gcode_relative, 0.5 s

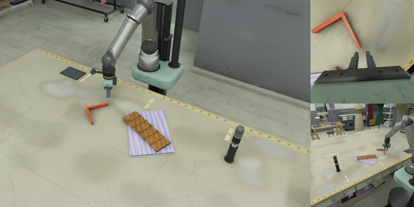R 495 -20 78, 4 -6 -100, -85 -53 -1, 22. Base. Camera 1447 736 1030, -69 -33 -65, -47 88 5

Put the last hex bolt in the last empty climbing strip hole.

G91 G1 X-22.7 Y-61.2 Z0.6 A7.3 B5.1 C19.3 S22.0
